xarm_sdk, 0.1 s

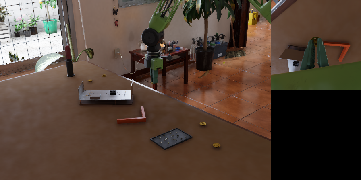R 804 73 118, 0 0 -100, -79 61 0, 9. Base. Camera 128 1420 725, 46 -79 -39, -87 -49 -4
arm.set_servo_cartesian([804.3, 72.9, 117.5, 179.8, -0.1, -127.7])
arm.set_gripper_position(75)
base.move(0.0, 0.0, 0.0)

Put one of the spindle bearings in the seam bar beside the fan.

arm.set_servo_cartesian([818.3, 74.3, 131.5, 179.8, -0.1, -136.7])
arm.set_gripper_position(1)
